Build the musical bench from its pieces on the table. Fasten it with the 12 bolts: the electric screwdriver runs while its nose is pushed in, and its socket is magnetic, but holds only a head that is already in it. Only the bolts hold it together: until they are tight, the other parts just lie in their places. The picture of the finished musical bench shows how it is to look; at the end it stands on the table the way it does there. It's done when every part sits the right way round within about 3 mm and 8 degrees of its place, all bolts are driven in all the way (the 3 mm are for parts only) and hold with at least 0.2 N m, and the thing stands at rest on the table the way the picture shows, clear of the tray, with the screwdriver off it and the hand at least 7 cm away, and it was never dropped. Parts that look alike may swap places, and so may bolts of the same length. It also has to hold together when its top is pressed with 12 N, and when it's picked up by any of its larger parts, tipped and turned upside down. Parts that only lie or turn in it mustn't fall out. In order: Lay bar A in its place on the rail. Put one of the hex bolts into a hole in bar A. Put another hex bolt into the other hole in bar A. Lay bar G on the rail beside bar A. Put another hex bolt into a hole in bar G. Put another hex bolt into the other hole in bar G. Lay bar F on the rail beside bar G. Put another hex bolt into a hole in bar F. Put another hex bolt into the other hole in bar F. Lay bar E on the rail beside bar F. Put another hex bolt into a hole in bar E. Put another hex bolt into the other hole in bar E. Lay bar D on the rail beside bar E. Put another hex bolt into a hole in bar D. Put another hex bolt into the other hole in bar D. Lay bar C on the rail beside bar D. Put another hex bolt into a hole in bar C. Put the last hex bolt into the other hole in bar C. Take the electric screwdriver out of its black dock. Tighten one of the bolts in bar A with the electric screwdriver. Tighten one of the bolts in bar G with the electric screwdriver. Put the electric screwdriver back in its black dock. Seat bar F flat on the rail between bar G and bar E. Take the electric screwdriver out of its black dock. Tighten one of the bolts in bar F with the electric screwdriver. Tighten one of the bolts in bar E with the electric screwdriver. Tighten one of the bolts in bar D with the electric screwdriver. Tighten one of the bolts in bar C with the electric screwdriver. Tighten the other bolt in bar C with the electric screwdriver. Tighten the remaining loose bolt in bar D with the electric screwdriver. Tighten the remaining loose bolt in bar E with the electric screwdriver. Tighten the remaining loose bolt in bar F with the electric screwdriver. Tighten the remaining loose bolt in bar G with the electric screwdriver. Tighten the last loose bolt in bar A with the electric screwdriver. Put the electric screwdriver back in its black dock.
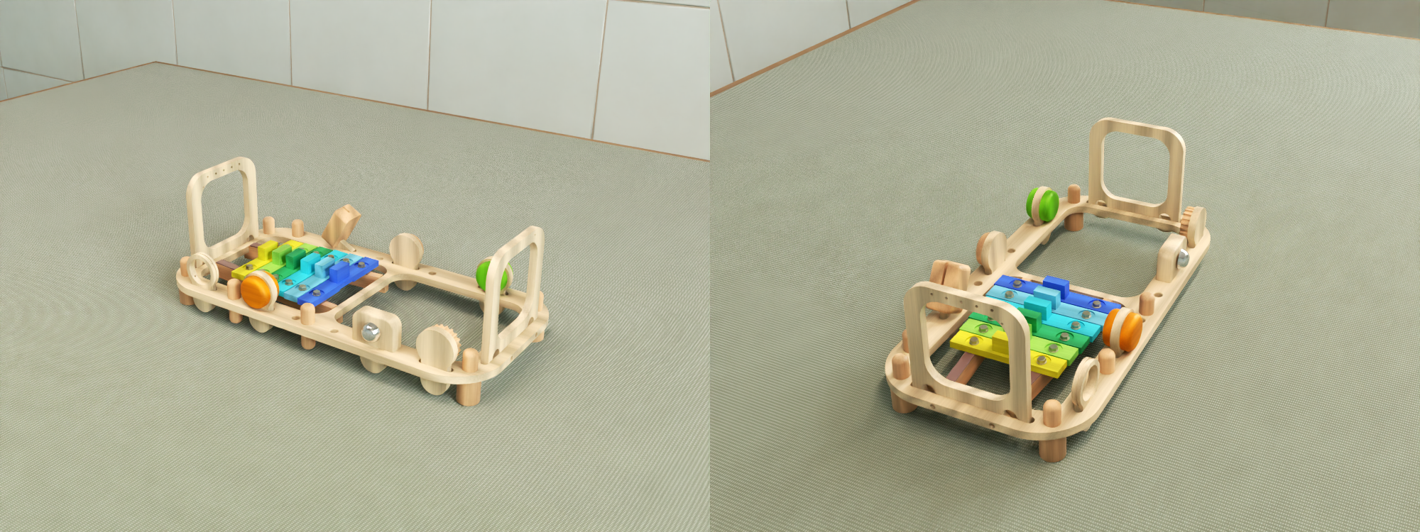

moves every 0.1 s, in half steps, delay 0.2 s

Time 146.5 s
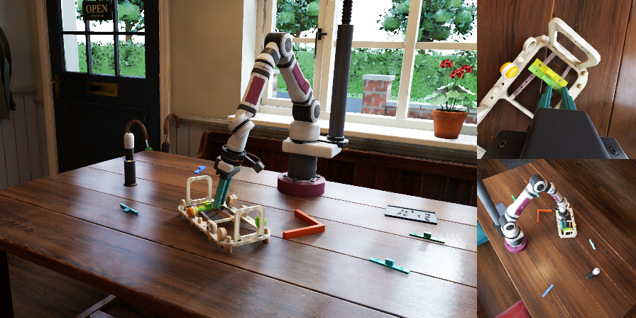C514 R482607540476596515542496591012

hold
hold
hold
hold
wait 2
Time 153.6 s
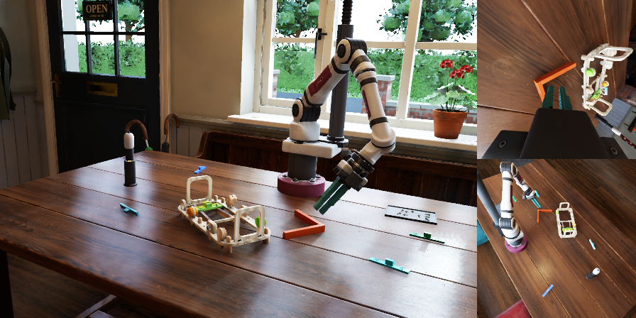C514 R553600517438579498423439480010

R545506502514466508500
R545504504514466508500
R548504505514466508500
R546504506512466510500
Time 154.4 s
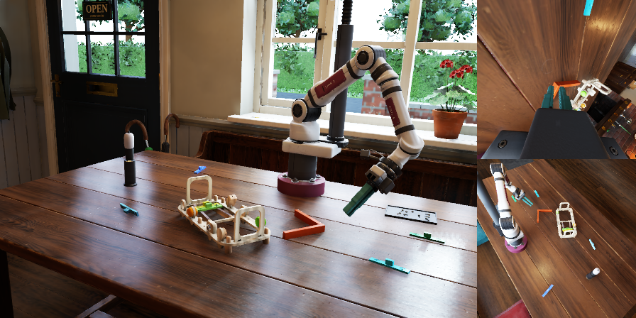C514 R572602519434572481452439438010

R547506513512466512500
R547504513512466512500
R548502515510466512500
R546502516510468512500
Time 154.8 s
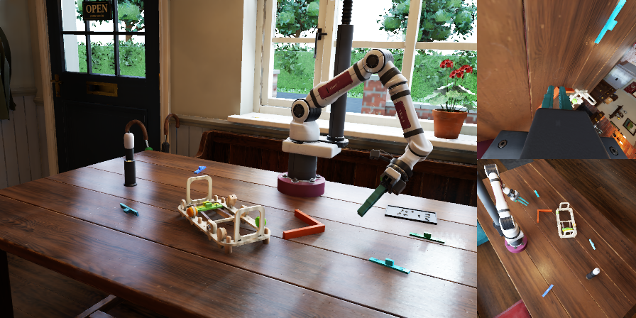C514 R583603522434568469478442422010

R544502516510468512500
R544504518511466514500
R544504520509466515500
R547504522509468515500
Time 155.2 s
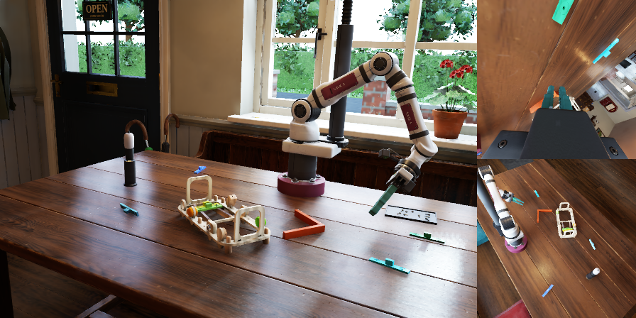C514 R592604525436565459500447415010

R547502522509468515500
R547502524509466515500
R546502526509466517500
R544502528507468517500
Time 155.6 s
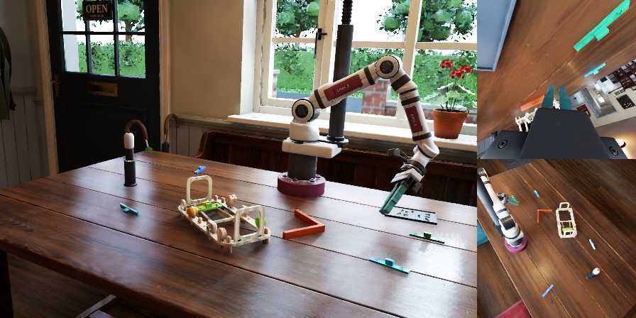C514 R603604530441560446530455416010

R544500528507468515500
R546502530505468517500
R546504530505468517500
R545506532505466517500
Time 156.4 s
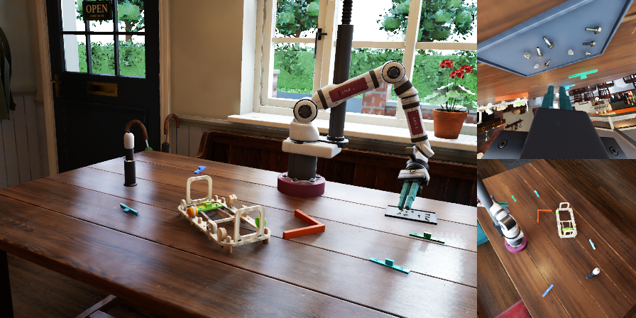C514 R621606544458552426576476440010

R540502539501468518500
R541502543502468520500
R541502545502468520500
R538506542499470516500
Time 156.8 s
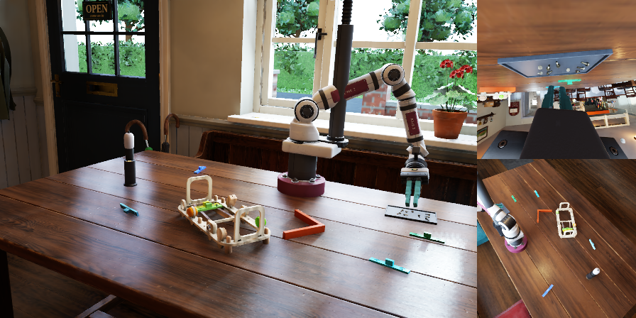C514 R629606551468548418589487457010

R531512537499474514500
R517520523500484510500
R506524509
R500518502
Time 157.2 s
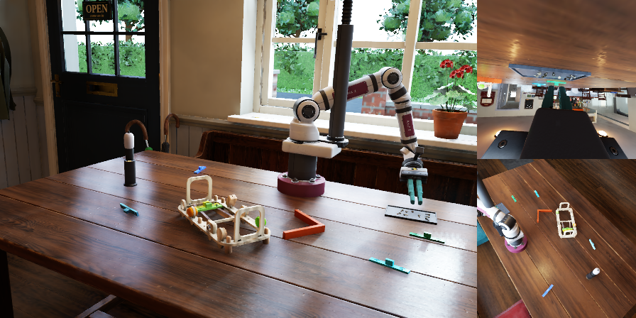C514 R637608561481544412598500479010

R500508500
hold
hold
hold
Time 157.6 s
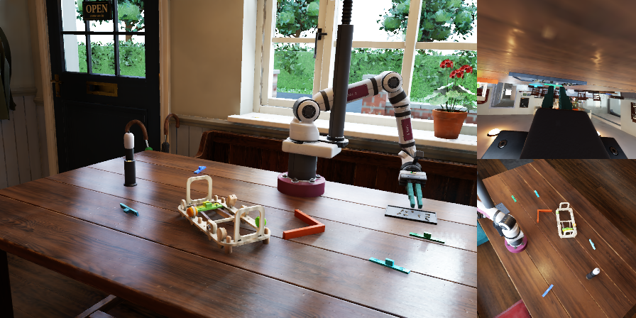C514 R637611561481544412598501480010

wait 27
R500500498502502500504
R501500496507504497500
R501500494511510494500
R500500492517516491497
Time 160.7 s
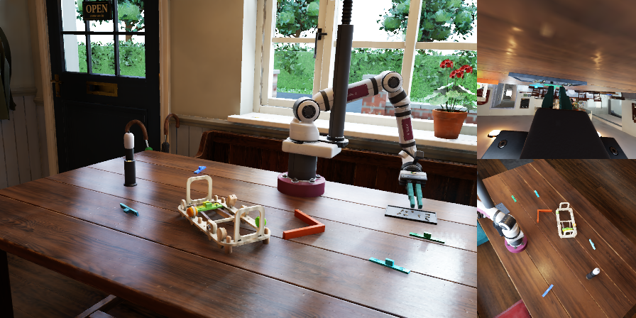C514 R637611561481545413598501479014

R502500491521520490500
R502498491522522490500
R502498491522524490500
R502500491522524490500
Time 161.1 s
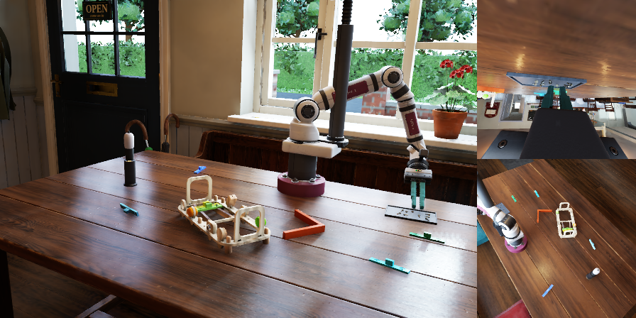C514 R638611559473559424594498465011

R502500489522524490500
R500500490524524489500
R502500489522522488500
R502502491519520490500
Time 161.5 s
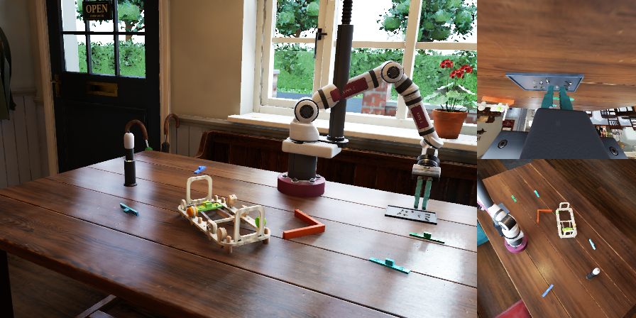C514 R638611557466573441586498448011

R501502494517516493500
R501502496511512494500
R502502498507506497500
hold
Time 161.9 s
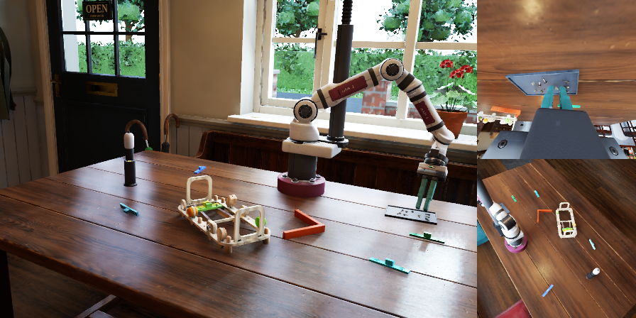C514 R639611556464581454579500439011

hold
hold
hold
hold
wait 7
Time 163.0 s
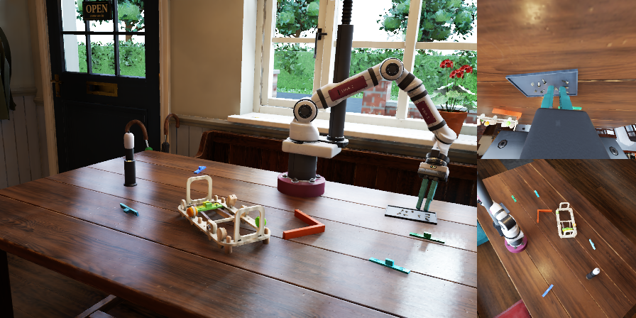C514 R639611556464582456578500438011

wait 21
R493500493500502500500
R482502481
R479504475
R484510481
R492512487
R497510494
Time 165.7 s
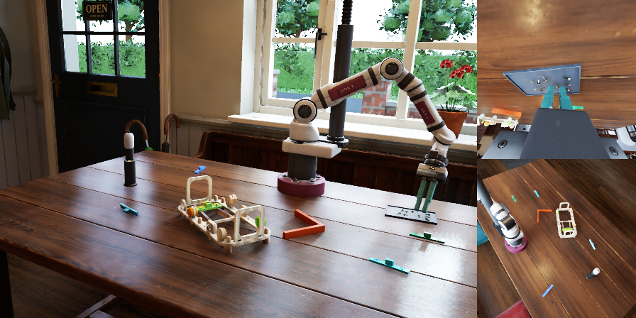C514 R636612552464582456578500437011

R500506498
R500504500498500498495
hold
R500500502500500500500
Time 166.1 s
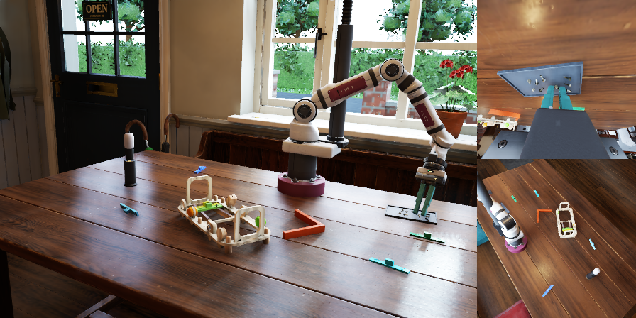C514 R635614551464582456578500437011

hold
R500500500500500500497
hold
hold
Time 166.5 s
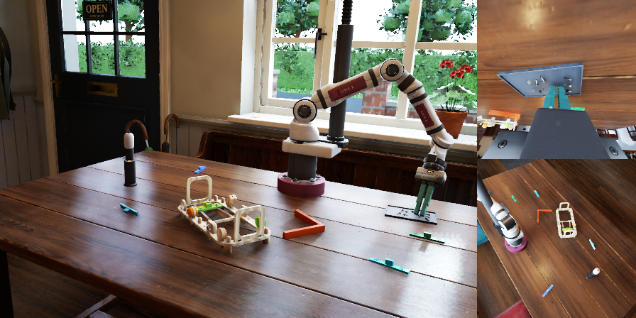C514 R635614551464582456578500437006

R500500500500500500505
hold
hold
hold
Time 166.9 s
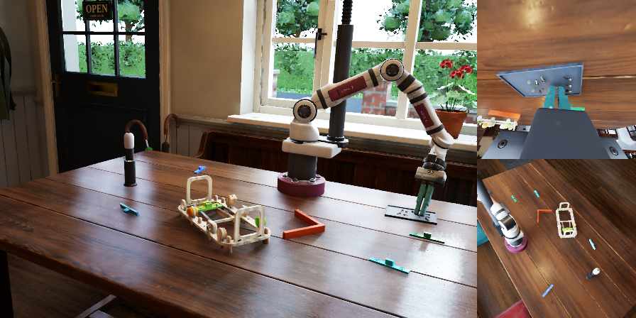C514 R635614551464582456578499437006

R494494501
R487490505
R489496504
R494506501
R500508500
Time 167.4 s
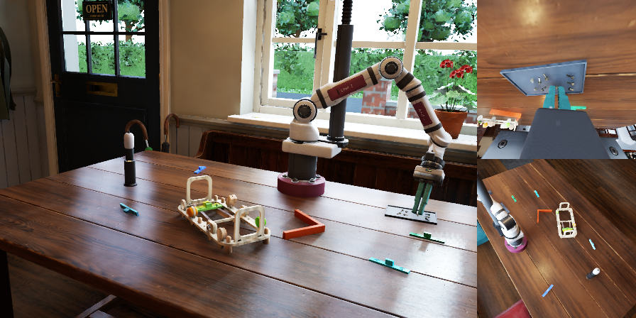C514 R634613551465582455578499437006

R500504500500500500514
R500500500500500500506
hold
hold
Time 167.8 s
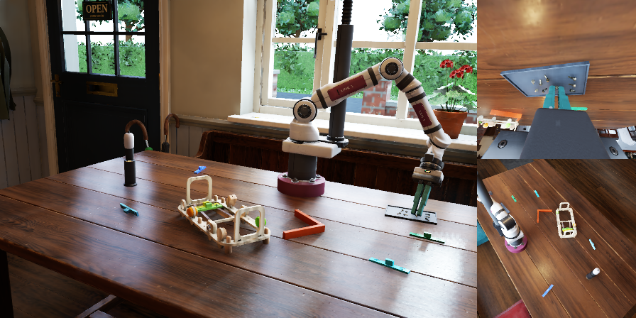C514 R633614551464582456578500437012

hold
hold
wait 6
R500490502498498500500
R501480504494494503500
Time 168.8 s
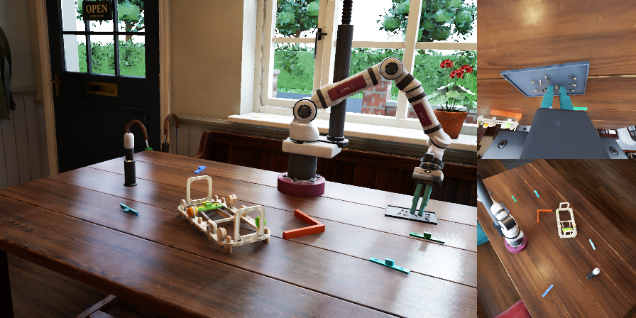C514 R633614551464582456578500437012

R504482509489490506500
R505492513483484509500
R505498515480480512500
R505500515476478513500
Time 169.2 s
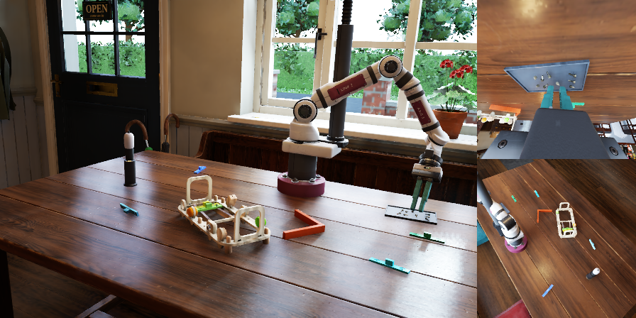C514 R634611553465577447582498443012

R505500515476478513500
R503500516476478513500
R505500517478478510500
R507500517478478510500
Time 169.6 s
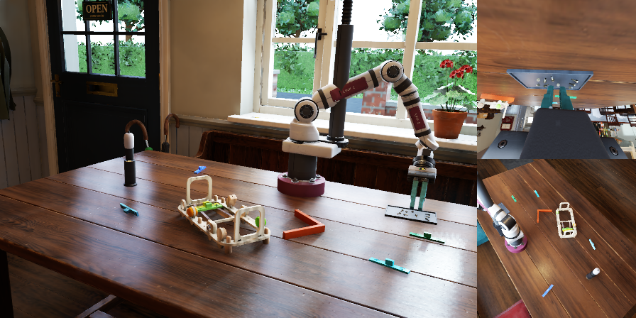C514 R635611556468563429590498457012

R505500515479480510500
R505498515481482510500
R504498511485486507500
R503500507489492504500
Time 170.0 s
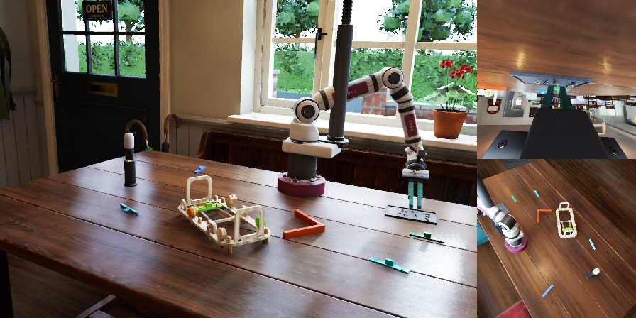C514 R635611559475551418595499470012

R503500504494496503500
hold
hold
hold
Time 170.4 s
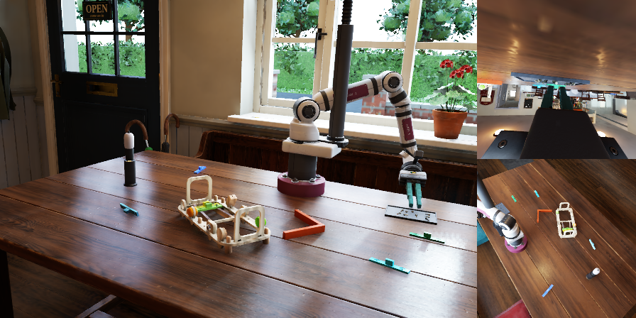C514 R636610561478544413597500476012

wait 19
R499500496
R494502477
R488506459
R488510457
R491512465
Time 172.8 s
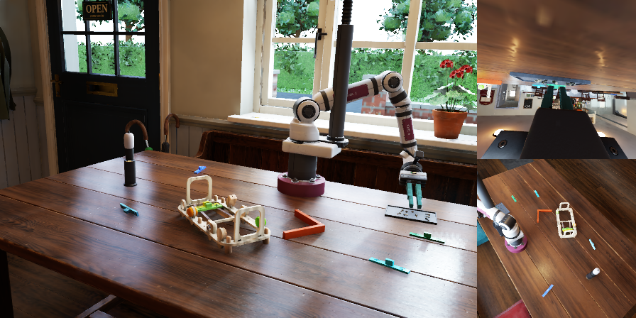C514 R635611557478544413597500475012

R494512481
R499510494
R500506500
R500502500500500500488
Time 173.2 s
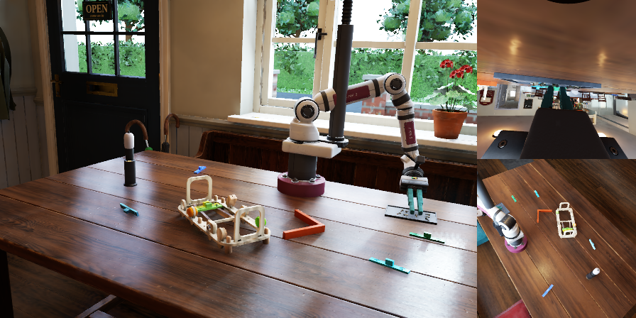C514 R634613552478544413597500475012

hold
hold
hold
hold
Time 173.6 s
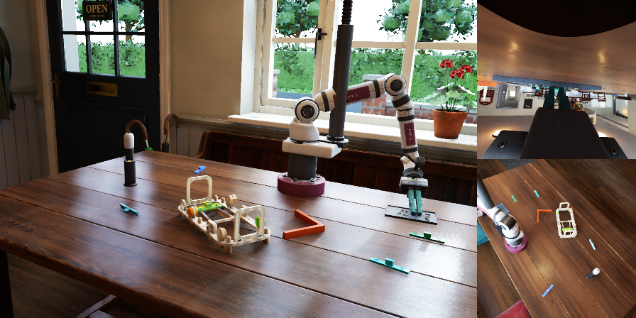C514 R634613552478544413597500475006

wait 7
R501498504
R504490509
R505486513
R504486511
R501490508
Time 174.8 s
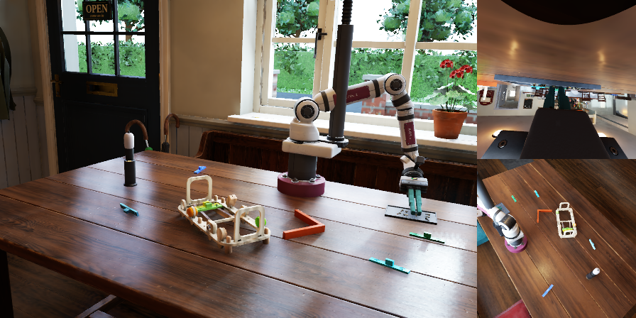C514 R634612553478544413597500476006

R499494504
hold
R500500500
hold
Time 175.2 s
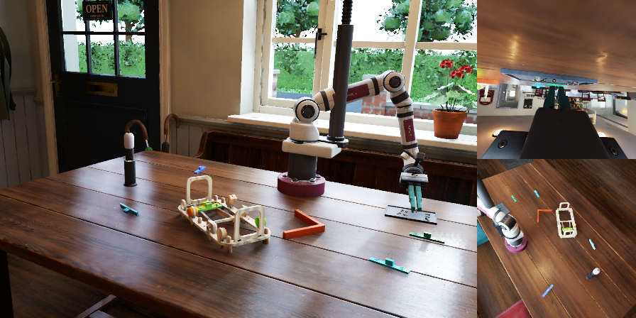C514 R634610554478544413597500475006

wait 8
R500498500
R497486496500502498500
R494472491499508496500
R486476480498516488500
R476488470497524482500
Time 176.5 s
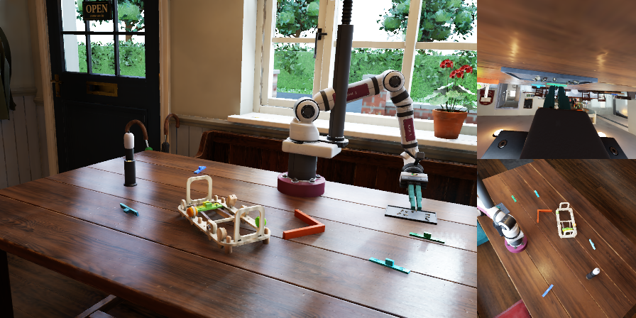C514 R634609554478545413597499474006

R469494465494530481500
R465496466494532481500
R465496466494532479500
R467496467494532479500
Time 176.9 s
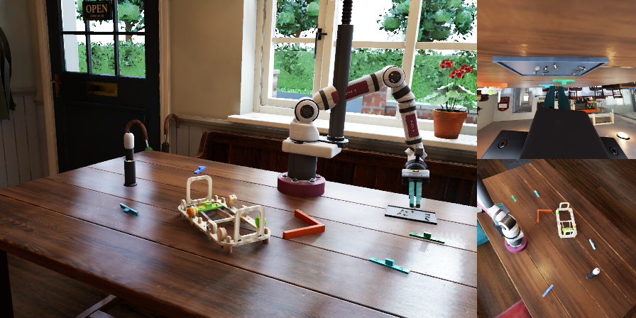C514 R629606548467546417589487457006

R467496467492532479500
R467496467492532481500
R465496468492532481500
R465498468490532479500
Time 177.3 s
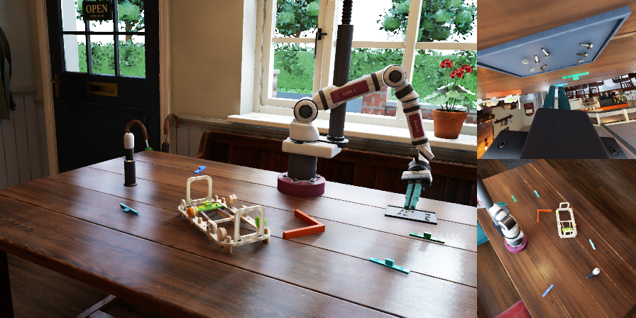C514 R622605540456548424574471439006

R464498470490532481500
R462496471490532481500
R462496471488532482500
R462496472488532482500
